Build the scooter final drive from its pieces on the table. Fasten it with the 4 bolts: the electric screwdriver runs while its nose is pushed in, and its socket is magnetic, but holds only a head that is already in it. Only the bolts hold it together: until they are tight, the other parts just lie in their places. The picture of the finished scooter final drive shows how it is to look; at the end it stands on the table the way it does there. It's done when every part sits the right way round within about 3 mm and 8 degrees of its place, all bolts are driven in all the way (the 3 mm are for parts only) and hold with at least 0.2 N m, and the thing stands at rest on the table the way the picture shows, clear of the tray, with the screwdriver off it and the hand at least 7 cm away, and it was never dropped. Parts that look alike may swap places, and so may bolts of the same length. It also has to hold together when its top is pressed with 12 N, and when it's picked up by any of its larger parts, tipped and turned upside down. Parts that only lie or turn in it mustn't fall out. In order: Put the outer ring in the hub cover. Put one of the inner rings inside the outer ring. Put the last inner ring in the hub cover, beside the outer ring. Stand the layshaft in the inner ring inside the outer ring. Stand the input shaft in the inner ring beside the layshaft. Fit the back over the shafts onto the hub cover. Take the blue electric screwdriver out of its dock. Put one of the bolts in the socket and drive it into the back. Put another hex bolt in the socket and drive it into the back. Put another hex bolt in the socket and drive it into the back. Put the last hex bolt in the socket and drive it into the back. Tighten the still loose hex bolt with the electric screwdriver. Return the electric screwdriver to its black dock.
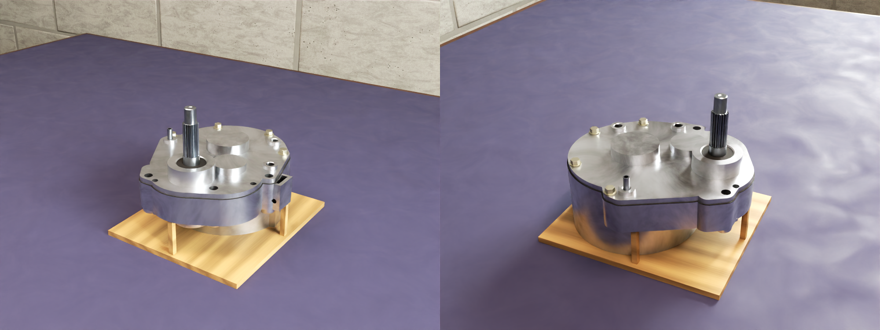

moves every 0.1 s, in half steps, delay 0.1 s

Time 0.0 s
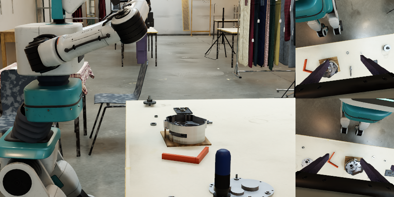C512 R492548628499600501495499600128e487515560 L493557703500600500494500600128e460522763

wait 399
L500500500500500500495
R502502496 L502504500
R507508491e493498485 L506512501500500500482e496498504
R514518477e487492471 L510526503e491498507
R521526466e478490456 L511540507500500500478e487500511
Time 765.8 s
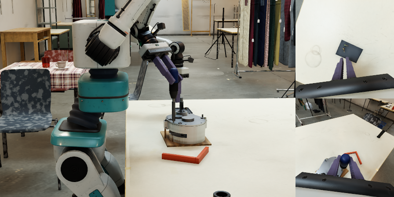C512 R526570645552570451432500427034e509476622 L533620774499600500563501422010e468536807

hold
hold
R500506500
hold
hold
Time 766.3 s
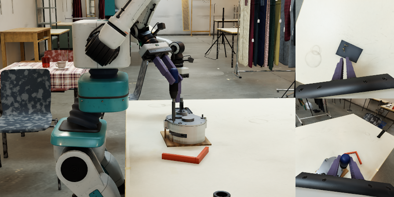C512 R526571645552570451432500427034e509476622 L533620774499600500563501422010e468536807

hold
R500506500
hold
hold
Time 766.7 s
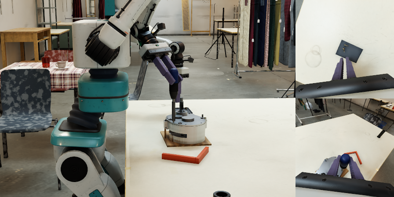C512 R526571645552570451432500427034e509476622 L533620774499600500563501422010e468536807

R500506502
R502506502
hold
hold
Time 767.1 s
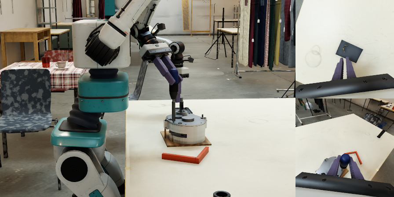C512 R526571645552570451432500427034e509477622 L533620774499600500563501422010e468536807

R500504500
hold
hold
R500506502
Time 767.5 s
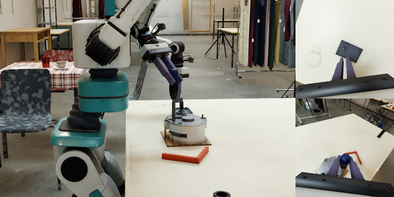C512 R526571645552570451432500427034e509477622 L533620774499600500563501422010e468536807

hold
hold
hold
hold
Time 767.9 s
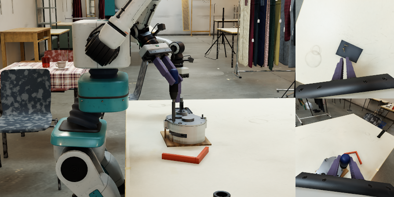C512 R526571645552570451432500427034e509477623 L533620774499600500563501422010e468536807

hold
hold
hold
hold
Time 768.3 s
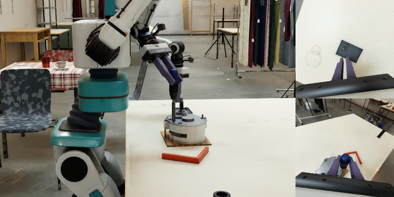C512 R526571645552570451432500427034e509477623 L533620774499600500563501422010e468536807

R500506502
hold
hold
hold
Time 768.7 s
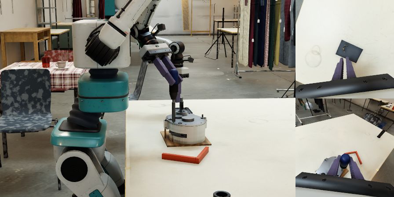C512 R526571645552570451432500427034e509477623 L533620774499600500563501422010e468536807

R500506500
hold
R500506502
R500508502
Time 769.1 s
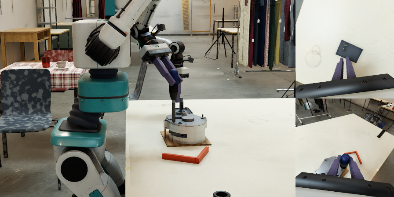C512 R526572645552570451432500427034e509477623 L533620774499600500563501422010e468536807

hold
R500506502
R500506502
hold
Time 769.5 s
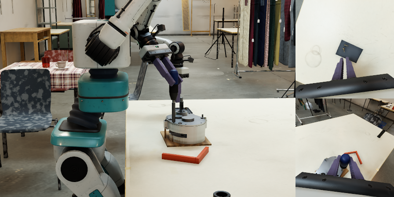C512 R526572645552570451432500427034e509477623 L533620774499600500563501422010e468536807

hold
hold
hold
R500506502
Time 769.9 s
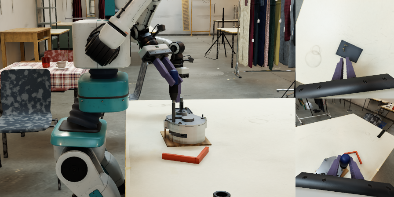C512 R526572645552570451432500427034e509477623 L533620774499600500563501422010e468536807

hold
hold
hold
hold
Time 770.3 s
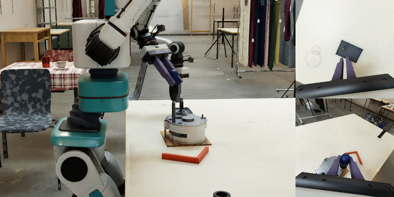C512 R526572645553570451432500426034e509477623 L533620774499600500563501422010e468536807

hold
hold
hold
hold
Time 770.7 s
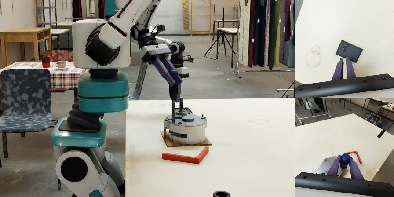C512 R526572645552570451432500427034e509477624 L533620774499600500563501422010e468536807

hold
hold
hold
hold
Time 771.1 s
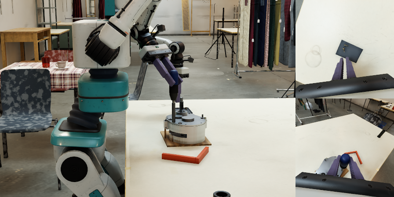C512 R526572645552570451432500427034e509477624 L533620774499600500563501422010e468536807

hold
R500504502
R500500502
R500494502
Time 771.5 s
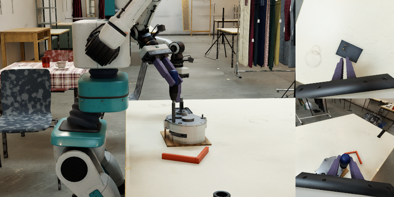C512 R526572645552570451432500427034e509477624 L533620774499600500563501422010e468536807

R500490500
R500480500
R498470502
R498468500
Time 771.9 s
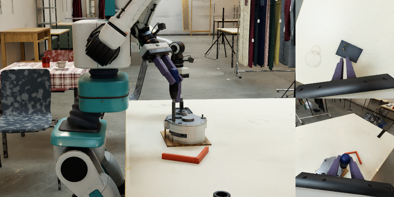C512 R526570645552571452432500427034e509476621 L533620774499600500563501422010e468536807

R500470500
R500474500
R500480500
hold
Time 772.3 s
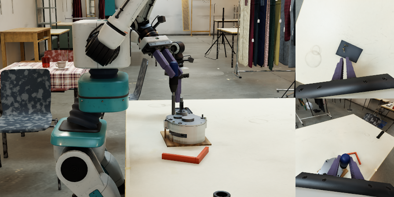C512 R526563645552571452432500427034e506474617 L533620774499600500563501422010e468536807

hold
hold
R500498500
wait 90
L500502500
L504506502
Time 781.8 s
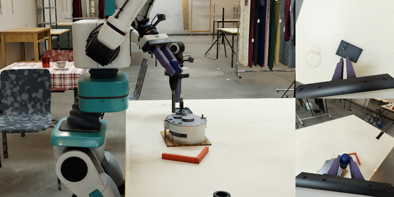C512 R526562645552571452432500427034e506474617 L533620774499600500563501422010e468536807

L508512505
L513524509
L517532514
L517532516
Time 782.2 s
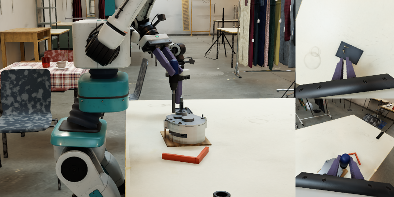C512 R526562645552571452432500427034e506474617 L535624776499600500563501422010e471537807

L515528511
L509524507
L502520502
L500514500
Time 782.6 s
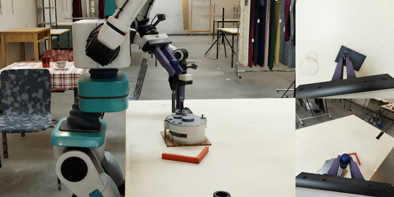C512 R526562645552571452432500427034e506474617 L538630778499600500563501422010e473538806

L500510500
hold
L500506502
hold
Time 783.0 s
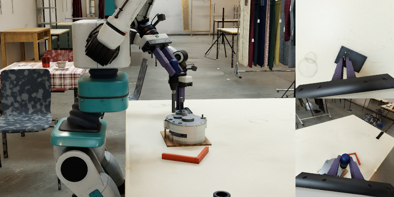C512 R526562645552571452432500427034e506474617 L538631778499600500563500422010e473538806

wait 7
L500504502
L502502500500500500503e502492500
L502500500500500500503
R500500500 L502500500500500500503
L500500500500500500494
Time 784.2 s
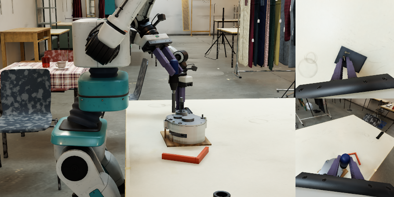C512 R526563645552571452432500427034e506473617 L538631778499600500563500422013e474537806

hold
hold
L500500500500500500495
hold
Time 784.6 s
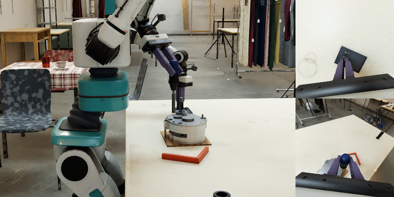C512 R526563645552571452432500427034e506473617 L538631778499600500563500422004e474537806

hold
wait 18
R502498500
R510496499 L500496500
R520492498 L498488498498502500500
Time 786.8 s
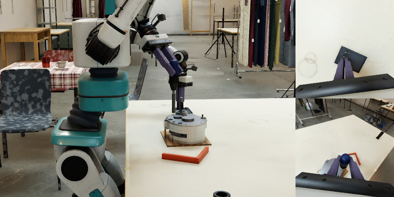C512 R526562645552571452432500427034e507473617 L538631778499600500563500422004e474537806

R537488493 L500478496496506500500
R555484491 L501470490494510499500
R573484489 L502464478492516501500
R586484488 L505460468488522501500
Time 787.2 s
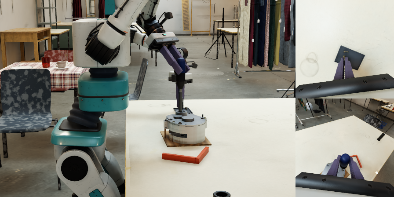C512 R534560644552571452432500427034e508474612 L538626777500600497560498420004e472537806

R593488489 L510460459484526500500
R599490489 L513466451482528500500
R599490489498498498500 L515472443482530498500
R593490489 L516476439482530496500
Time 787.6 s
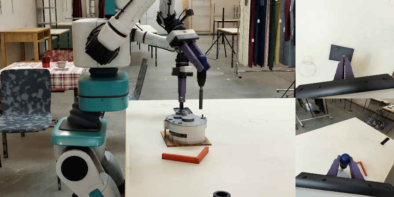C512 R554558641551571452431500427034e513478606 L540618768498599487543489411004e474536806

R577496489 L514478437480530496500
R561500494 L514480437480530494500
R540502498 L514484437480530494500e527494490
R522500500e500506504 L514486435481530492500
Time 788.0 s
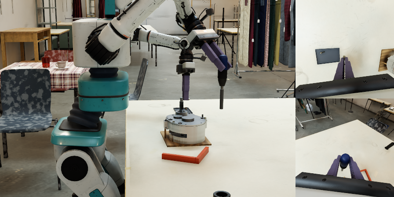C512 R572557638552570451432500427034e517483604 L544613754497596474521475406004e479536805

R510498501 L514486435481528490500e525500490
Re496502500 L512488435481528490500
L516490435481528490500e529500487
Re496504500 L518496435481528490500
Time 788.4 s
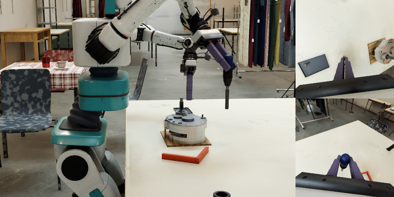C512 R575558638552570452432500427034e518483605 L548610738495591460495459409004e487536801

L520494434479528488500e532504485
L518496433479526486500
L520492436479526484500
L516498437479526484500
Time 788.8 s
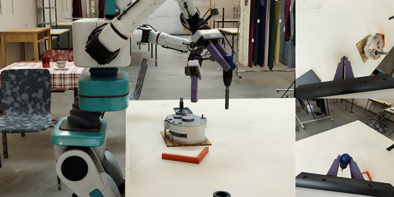C512 R575557638552570452432500427034e518483605 L552609725493586449475449418004e492537799

L514496437479524484500
L512496435479524484500
L512496437480524482500
L516496439480522482500
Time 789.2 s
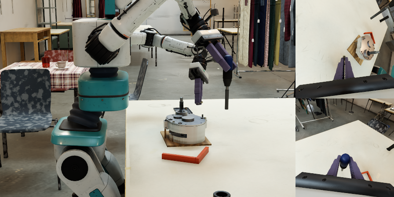C512 R575558638552570452432500427034e518483605 L555608708491577436451441436004e500543793

L516494439480520480500
L516494437480520480500
L516494435480520480500e527522474
L516496435478520478500
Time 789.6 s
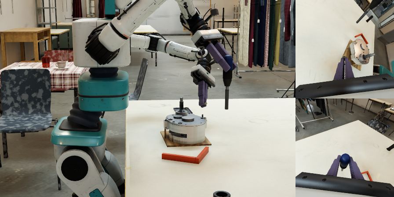C512 R575558638552570452432500427034e518483605 L558607696491569428435441452004e504547790

L516496435478520478500
L516498433480518478500
L518500433480516476500
L518502435478516476500
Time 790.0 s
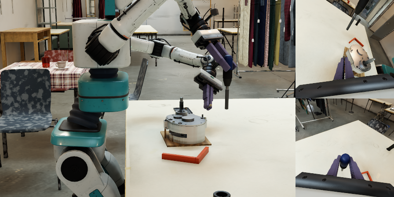C512 R575558638552570452432500427034e518483605 L562606681489558419420447472004e510554782

L518500437478514476500
L518500439478514474500
L518502439478514474500
L516502439478512474500
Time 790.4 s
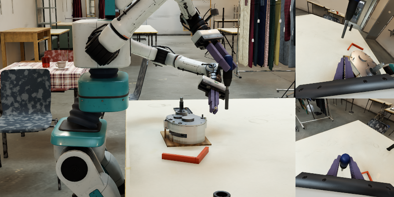C512 R575558638552570452432500427034e518483605 L566606666488544411408462493004e515566770

L516500437478510474500
L514500435481510472500
L514502435481508472500
L516502441480508474500
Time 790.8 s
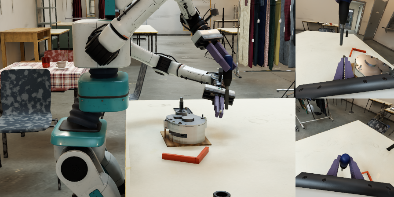C512 R575558639552570452432500427034e518483605 L569606653488534407402479505004e517572761

L513500451482506478500
L510500461488504483500
L506498474491502489500
L503498486495502493500
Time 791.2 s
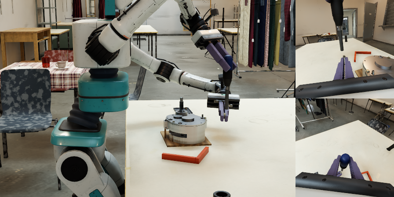C512 R575558638552570452432500427034e518483605 L572606641488523403401498512004e518578747

L503500494498500496500
hold
hold
hold
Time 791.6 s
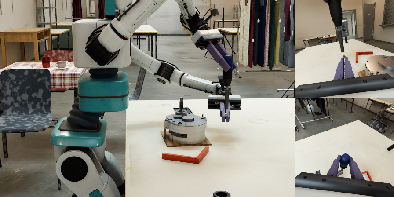C512 R575558638552570452432500427034e518483605 L573606640488521403401500512004e518578747

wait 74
R498502500
R498506500
R498512502
R498514502
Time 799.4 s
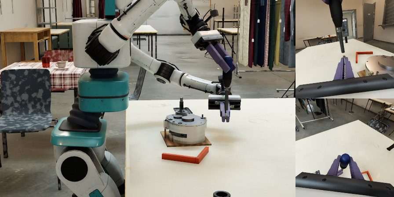C512 R575559638552570452432500427034e518484605 L573606640488521403401500512004e518578747

R498514502
R500512502 L500498500
R500510500
R500506500
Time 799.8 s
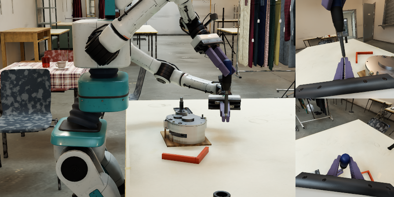C512 R575562639552570452432500427034e519485606 L573606640488522403401500512004e518578747

R498506500
R498508500
R500508500 L500494500
R500510500
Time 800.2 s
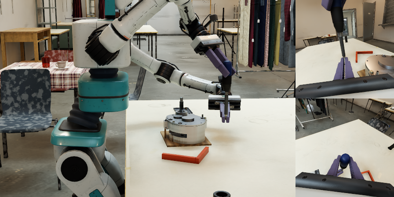C512 R575563639553570452432500427034e519485606 L573606640488522403401500512004e518578747

R498510500
R498512500
R500508502
hold
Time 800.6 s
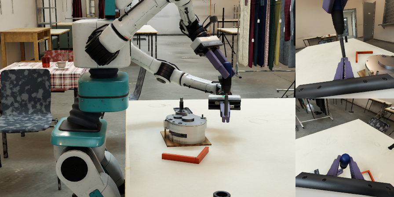C512 R574564639552570451432500427034e520486606 L573606640488522403401500512003e518578747

hold
hold
hold
hold
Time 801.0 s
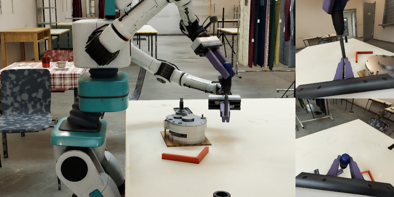C512 R574564639552570451432500427034e520486606 L573606640488522403401500512004e518578747

hold
R500502502502500500500
R500500502
hold
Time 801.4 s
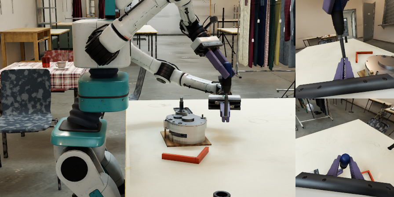C512 R574564639552570451432499427034e520486607 L573606640488522403401500512003e518578747

hold
R500502502
hold
hold
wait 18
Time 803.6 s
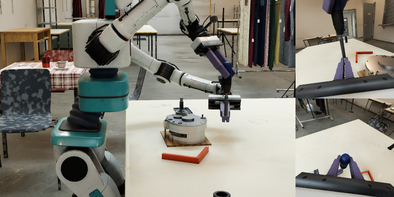C512 R574564639552570451432499427034e520486606 L573606640488522403401500512003e518578747

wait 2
L500498500498500500514
L500498500498500500504
L498498500498500500506
hold
L500504500502500500495
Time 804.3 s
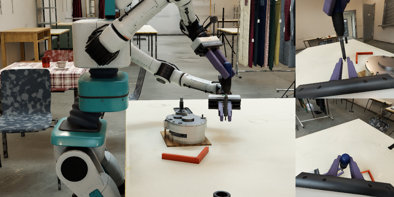C512 R574565639552570452432500427034e520486606 L572605640488520403401500512013e518578747

hold
hold
hold
hold
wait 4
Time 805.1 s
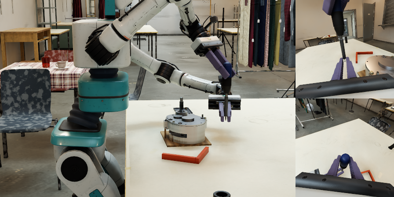C512 R575564639552570452432500427034e520486606 L573606640488521403401500512012e518578747

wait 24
L500500502
R498494500 L500500504
R498488500 L501498510
R492482501500498500500 L500496518500500502500
R482480502500494500500 L502494526502498504500
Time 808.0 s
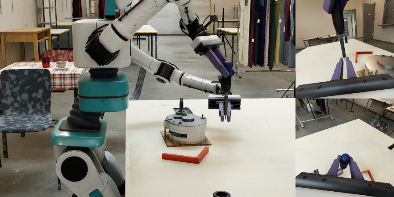C512 R574562639552571452433500426034e519485605 L573605642488521403401500512012e518578748

R467482505500490500500 L503494534505498511500
R453488508500486500500 L502496540509496515500
R441500509500482500500 L500498542512494521500e500476540
R437510510498478500500 L498500542514492525500
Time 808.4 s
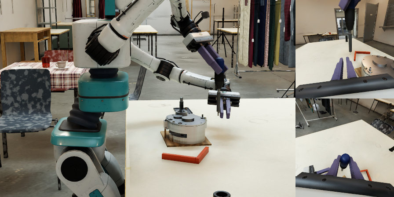C512 R566560640557570457439500420034e516482602 L573605649489525404401490509012e517576753

R443516511498480502500 L496498542515492530500
R453520512500484502500 L494498540517490530500
R467516509500490502500 L494500540517490530500
R479508508500494500500e493494505 L492502541515490530500
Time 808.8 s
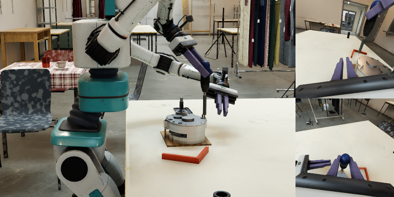C512 R554564642562570465451500413034e514480600 L573604658489534407405468499012e517570762

R489504505 L492502541515488530500
L492502539517486530500
L492504537517486528500
L494504538515486528500
